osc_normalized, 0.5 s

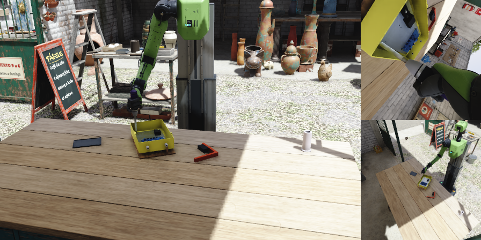R 510 -325 959, 79 -60 -14, 57 80 -18, 0, tips 37 65 102, 20 35 72, 5 34 71, -9 30 67. Base. Camera 2273 178 1590, -92 -11 -37, -11 99 -3

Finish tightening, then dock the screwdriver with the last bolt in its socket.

[-0.002, 0.003, -0.032, 0.000, 0.000, 0.000, 1.00, 0.000, 0.000, 0.000, 0.000, 0.000, 0.000, 0.000, 0.000, 0.000, 0.000, 0.000, 0.000, 0.000, 0.000, 0.000]
